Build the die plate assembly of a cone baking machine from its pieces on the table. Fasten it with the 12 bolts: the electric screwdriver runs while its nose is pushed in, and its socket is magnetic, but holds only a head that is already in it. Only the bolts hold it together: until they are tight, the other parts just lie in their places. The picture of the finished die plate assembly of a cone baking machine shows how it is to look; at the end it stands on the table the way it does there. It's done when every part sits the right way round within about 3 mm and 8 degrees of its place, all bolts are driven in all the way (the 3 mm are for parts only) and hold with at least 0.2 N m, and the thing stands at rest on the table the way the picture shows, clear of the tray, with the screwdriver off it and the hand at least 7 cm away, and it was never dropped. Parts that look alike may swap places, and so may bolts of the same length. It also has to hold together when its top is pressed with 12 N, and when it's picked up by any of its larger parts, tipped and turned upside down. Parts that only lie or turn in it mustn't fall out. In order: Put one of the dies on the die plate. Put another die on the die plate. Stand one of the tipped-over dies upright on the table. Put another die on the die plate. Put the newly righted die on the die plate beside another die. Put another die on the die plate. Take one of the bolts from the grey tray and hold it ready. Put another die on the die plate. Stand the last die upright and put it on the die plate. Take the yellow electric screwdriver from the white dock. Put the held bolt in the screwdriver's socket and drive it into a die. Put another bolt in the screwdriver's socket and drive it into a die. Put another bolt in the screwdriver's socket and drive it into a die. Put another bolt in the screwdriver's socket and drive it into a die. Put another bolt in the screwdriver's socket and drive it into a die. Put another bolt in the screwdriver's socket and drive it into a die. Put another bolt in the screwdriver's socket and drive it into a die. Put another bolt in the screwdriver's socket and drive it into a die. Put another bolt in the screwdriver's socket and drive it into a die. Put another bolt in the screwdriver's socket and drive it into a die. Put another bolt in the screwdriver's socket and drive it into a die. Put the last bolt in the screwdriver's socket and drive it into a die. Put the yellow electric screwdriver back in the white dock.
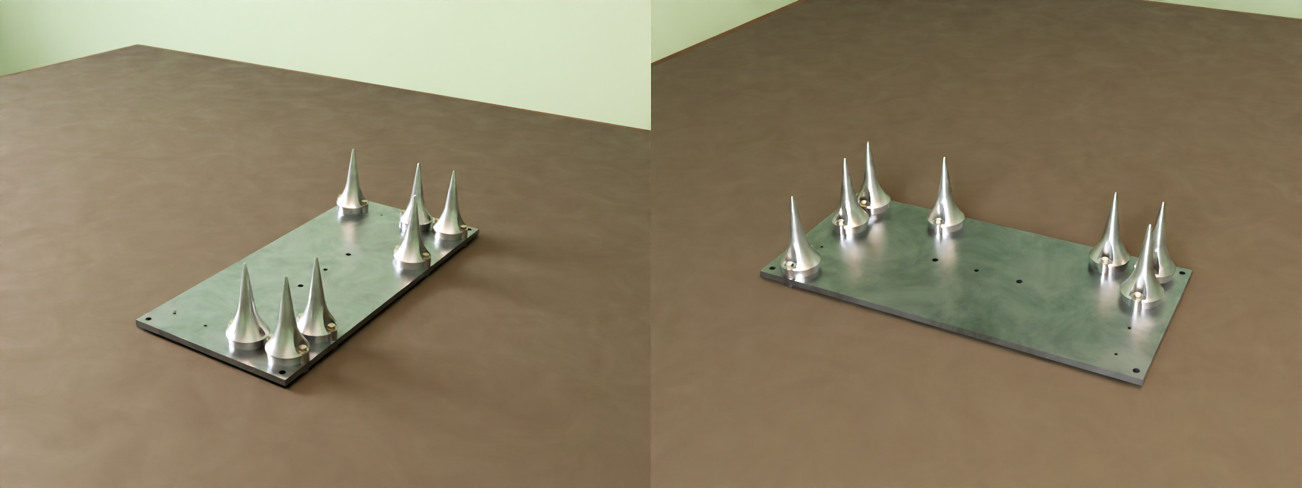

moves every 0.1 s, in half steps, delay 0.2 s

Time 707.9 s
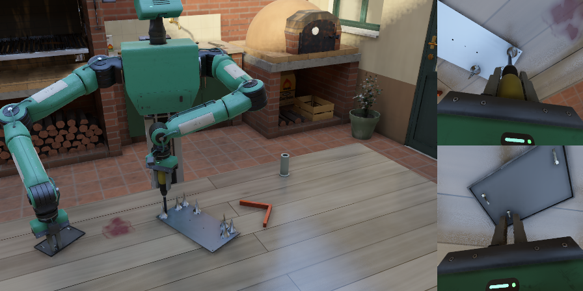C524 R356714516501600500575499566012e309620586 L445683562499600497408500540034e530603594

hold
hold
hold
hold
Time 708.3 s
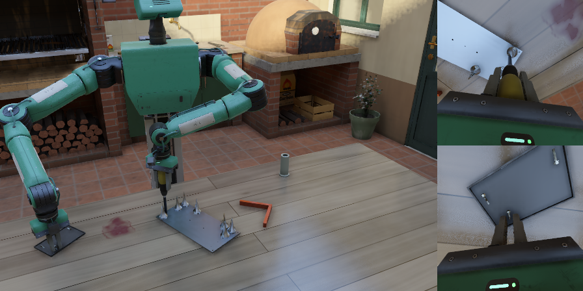C524 R356714516501600501575499566012e309620586 L445683562498600497408500540034e530603594

R500502503
R500498503
R500492503 L503508503
R500488503
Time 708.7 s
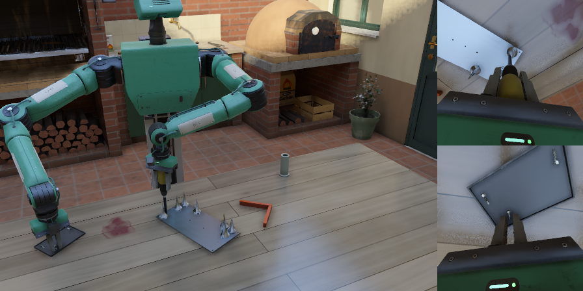C524 R356714516501600501575499566012e309620586 L445683562499600497408500540034e530603594

R500488503499500501500
hold
hold
hold
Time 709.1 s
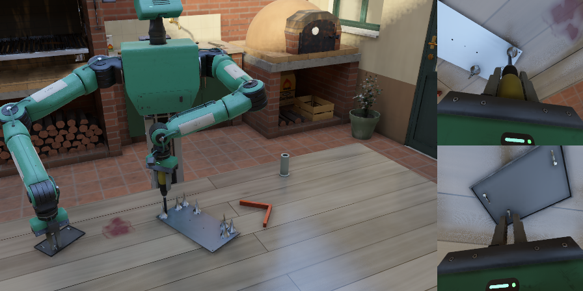C524 R355713516500600500575500566012e308619587 L445683562499600497408500540034e530603594

hold
hold
L501506504
hold
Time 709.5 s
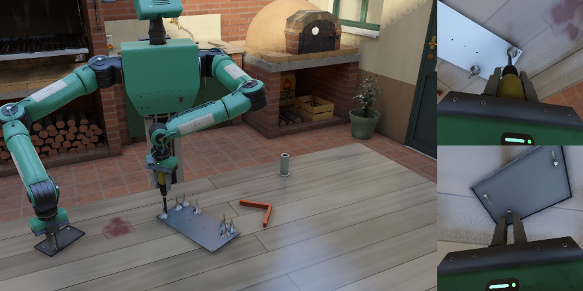C524 R355713516500600500575500566012e308619587 L445683562499600497408500540034e530603594

hold
hold
hold
L503506503
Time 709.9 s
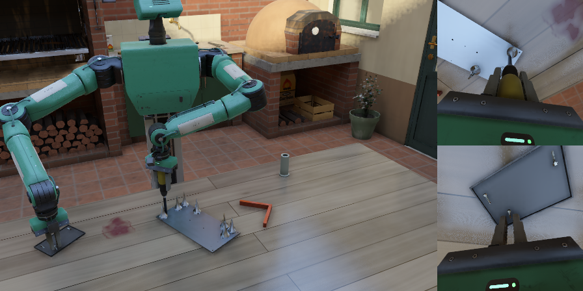C524 R355713516500600500575500566012e308619587 L445683562500600497408501540034e530603594

hold
hold
hold
hold
